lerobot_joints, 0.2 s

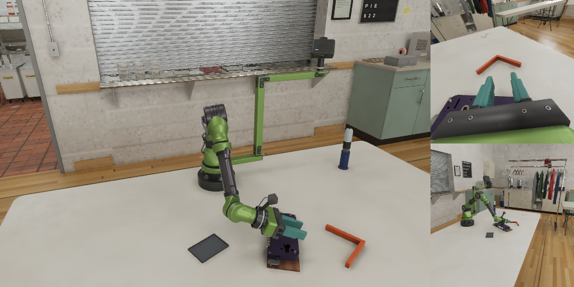R joints 17 48 10 98 59 74 16, 503 120 86, 29 89 -35, 95 -30 2, 37. Camera 1160 -344 725, -88 26 -40, 29 96 -2
{"j1.pos": 17.2, "j2.pos": 48.4, "j3.pos": 10.0, "j4.pos": 97.8, "j5.pos": 59.0, "j6.pos": 74.3, "j7.pos": 15.5, "grip.pos": 40}

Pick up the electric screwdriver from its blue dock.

{"j1.pos": 13.8, "j2.pos": 42.5, "j3.pos": 10.8, "j4.pos": 105.2, "j5.pos": 61.2, "j6.pos": 69.8, "j7.pos": 15.2, "grip.pos": 75}
